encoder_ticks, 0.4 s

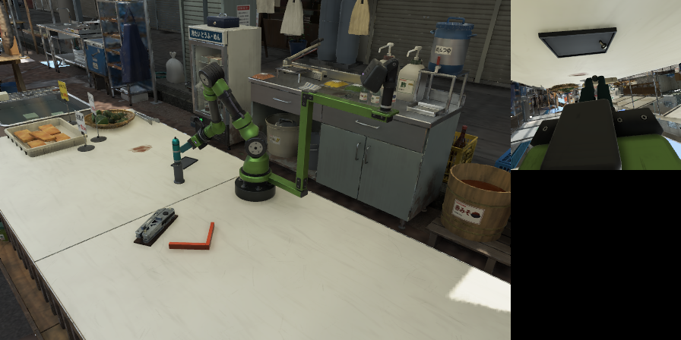R joints 46 29 -51 142 112 63 19, 71 -410 86, 40 -70 -59, 87 50 -1, 10. Camera 954 982 785, -62 -64 -45, -72 69 1
2568,2381,1465,3658,3322,2770,2265,10

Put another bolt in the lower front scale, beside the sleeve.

2473,2105,1386,3584,2948,2479,2674,0
